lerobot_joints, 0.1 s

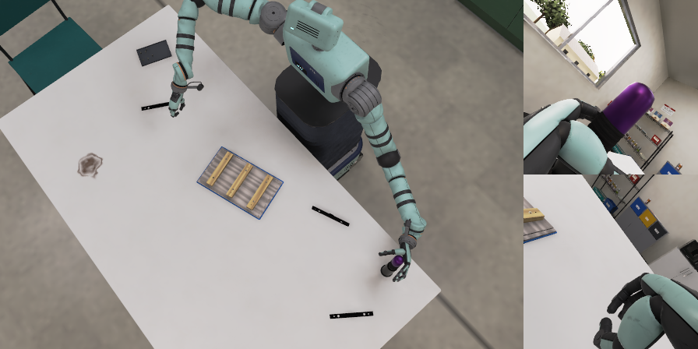R joints 91 80 -101 106 72 -37 60, 550 -296 127, 0 0 -100, 97 25 0, 3, tips 15 28 90, 15 51 92, 6 37 62. L joints 2 31 62 69 132 -48 6, 361 722 165, 96 -27 11, -26 -96 -13, 81, tips 13 10 103, 18 -89 104, 4 -89 105. Torso joints 220. Base. Camera 830 697 1909, -19 -29 -94, -76 64 -5
{"right_j1.pos": 91.1, "right_j2.pos": 80.5, "right_j3.pos": -101.4, "right_j4.pos": 106.1, "right_j5.pos": 72.5, "right_j6.pos": -37.1, "right_j7.pos": 59.5, "right_grip.pos": 3, "right_thumb_x.pos": 15.1, "right_thumb_y.pos": 28.4, "right_thumb_z.pos": 90.2, "right_index_x.pos": 15.4, "right_index_y.pos": 50.6, "right_index_z.pos": 91.6, "right_middle_x.pos": 5.6, "right_middle_y.pos": 36.6, "right_middle_z.pos": 61.8, "left_j1.pos": 2.1, "left_j2.pos": 31.3, "left_j3.pos": 61.9, "left_j4.pos": 69.5, "left_j5.pos": 132.1, "left_j6.pos": -47.8, "left_j7.pos": 6.2, "left_grip.pos": 100, "left_thumb_x.pos": 12.7, "left_thumb_y.pos": 10.3, "left_thumb_z.pos": 102.9, "left_index_x.pos": 18.0, "left_index_y.pos": -88.7, "left_index_z.pos": 104.4, "left_middle_x.pos": 3.5, "left_middle_y.pos": -89.5, "left_middle_z.pos": 105.1, "t1.pos": 220.1, "forward.pos": 0.0, "left.pos": 0.0, "turn_left.pos": 0.0}

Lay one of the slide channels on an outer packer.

{"right_j1.pos": 91.1, "right_j2.pos": 80.5, "right_j3.pos": -101.4, "right_j4.pos": 106.1, "right_j5.pos": 72.5, "right_j6.pos": -37.1, "right_j7.pos": 59.5, "right_grip.pos": 3, "right_thumb_x.pos": 15.1, "right_thumb_y.pos": 29.2, "right_thumb_z.pos": 90.3, "right_index_x.pos": 15.4, "right_index_y.pos": 50.1, "right_index_z.pos": 91.6, "right_middle_x.pos": 5.6, "right_middle_y.pos": 36.6, "right_middle_z.pos": 61.9, "left_j1.pos": -0.6, "left_j2.pos": 31.6, "left_j3.pos": 64.2, "left_j4.pos": 68.8, "left_j5.pos": 134.9, "left_j6.pos": -51.2, "left_j7.pos": 7.1, "left_grip.pos": 100, "left_thumb_x.pos": 12.8, "left_thumb_y.pos": 10.4, "left_thumb_z.pos": 102.9, "left_index_x.pos": 17.5, "left_index_y.pos": -89.7, "left_index_z.pos": 104.0, "left_middle_x.pos": 3.5, "left_middle_y.pos": -89.7, "left_middle_z.pos": 105.1, "t1.pos": 220.1, "forward.pos": 0.0, "left.pos": -0.1, "turn_left.pos": 0.0}
